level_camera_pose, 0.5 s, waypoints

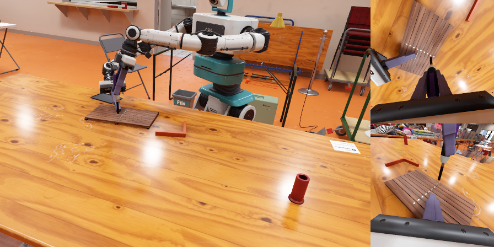R -293 538 1213, 35 53 -77, -91 -1 -42, 0. L -279 413 1126, -31 94 -15, 43 0 -90, 27. Base. Camera 570, 3 44 90, 100 -7 0
R427635553535553423409499458000 L430603532469594485543500410027 B500500500

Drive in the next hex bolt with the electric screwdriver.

R427635554536553423409500458000 L430603532469594486543500410000
